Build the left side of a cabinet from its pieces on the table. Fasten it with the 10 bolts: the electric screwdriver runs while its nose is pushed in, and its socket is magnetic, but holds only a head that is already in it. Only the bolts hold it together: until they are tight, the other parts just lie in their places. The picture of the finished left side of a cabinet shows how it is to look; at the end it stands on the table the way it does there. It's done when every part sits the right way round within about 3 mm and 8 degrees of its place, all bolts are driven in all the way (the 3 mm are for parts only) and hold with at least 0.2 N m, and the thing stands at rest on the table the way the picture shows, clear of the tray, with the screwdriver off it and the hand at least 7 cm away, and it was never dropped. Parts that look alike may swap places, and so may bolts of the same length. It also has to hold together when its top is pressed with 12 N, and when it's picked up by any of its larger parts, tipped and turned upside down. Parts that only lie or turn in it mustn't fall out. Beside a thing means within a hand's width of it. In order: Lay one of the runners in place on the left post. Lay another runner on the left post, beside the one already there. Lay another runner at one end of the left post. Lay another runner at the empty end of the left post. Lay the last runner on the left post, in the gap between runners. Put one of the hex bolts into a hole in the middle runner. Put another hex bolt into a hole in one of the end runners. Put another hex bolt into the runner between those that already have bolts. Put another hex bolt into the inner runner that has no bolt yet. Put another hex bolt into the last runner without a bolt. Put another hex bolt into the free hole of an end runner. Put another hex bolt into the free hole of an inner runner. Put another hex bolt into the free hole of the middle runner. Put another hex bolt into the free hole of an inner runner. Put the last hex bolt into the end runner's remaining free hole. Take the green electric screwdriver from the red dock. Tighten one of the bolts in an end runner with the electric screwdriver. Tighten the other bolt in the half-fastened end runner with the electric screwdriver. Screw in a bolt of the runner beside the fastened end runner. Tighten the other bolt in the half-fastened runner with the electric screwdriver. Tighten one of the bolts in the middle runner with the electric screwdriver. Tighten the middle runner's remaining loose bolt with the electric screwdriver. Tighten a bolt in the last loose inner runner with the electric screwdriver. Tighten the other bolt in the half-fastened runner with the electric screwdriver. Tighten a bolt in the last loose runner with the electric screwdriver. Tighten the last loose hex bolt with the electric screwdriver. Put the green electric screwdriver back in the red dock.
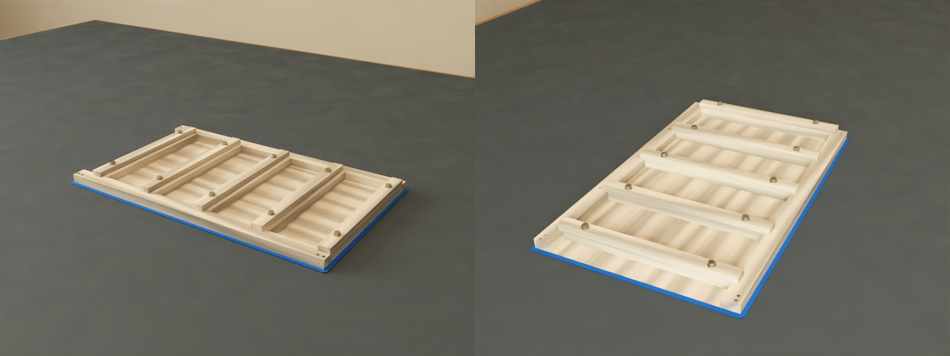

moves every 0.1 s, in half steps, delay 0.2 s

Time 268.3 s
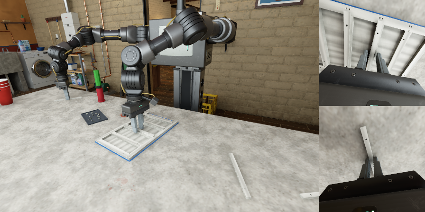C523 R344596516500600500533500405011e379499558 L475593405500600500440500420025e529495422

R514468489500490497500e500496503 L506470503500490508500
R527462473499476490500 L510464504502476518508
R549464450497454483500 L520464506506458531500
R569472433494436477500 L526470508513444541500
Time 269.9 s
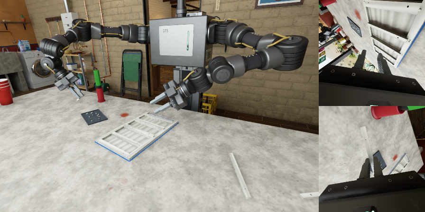C523 R392577467555584496578450537011e387492522 L492570411413549506533567434033e611519406

R592478427446442475500 L537468511568484548500
R594480436442444473500 L533470510564490543500
R601482443438446475500 L526478508551494534500
R603482450436450473500 L517486506534498522500
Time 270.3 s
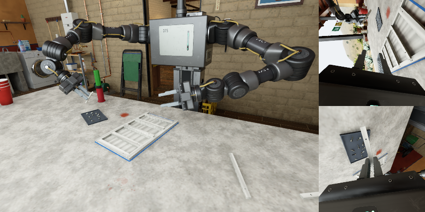C523 R410572452570571495545461581011e393493512 L499562413401515507513597478033e627530415

R606482453435454475500 L507494504517500514500
R606484456432458475500 L501498501
R607486454429462475500
R604486457426464475500
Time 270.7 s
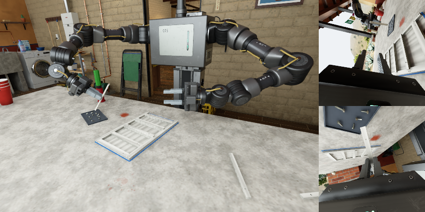C523 R431568441583555495508498600011e394498508 L502560414400500507500600500033e631536419

R604486457425468476500
R606486456423472475500e522548474
R606486453423476475500
R604486451421478475500e542550457
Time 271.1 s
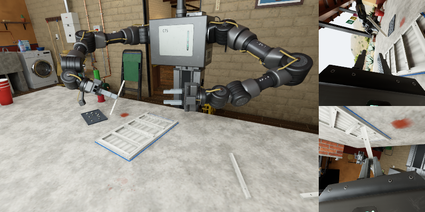C523 R453566432592538494487547587011e397507504 L502560414400499507499600500033e631537419

R604486448421484475500
R604484448421488475500e566562444
R602484451423492475500
R593484460429494478500e585566449
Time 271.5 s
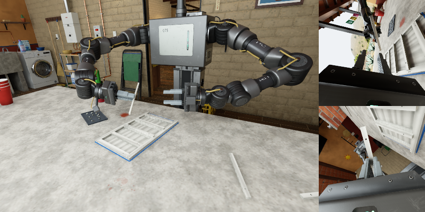C523 R474563423598518493487587548011e405516496 L502560414400499507499600500033e631537419

R571488468445498482500
R547492481463500489500
R523496491482502493500e527522490
hold
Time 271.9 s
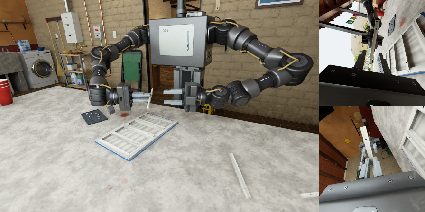C523 R490560415600502493498600505011e420528486 L502560414400499507499600500033e631537419

hold
hold
hold
hold
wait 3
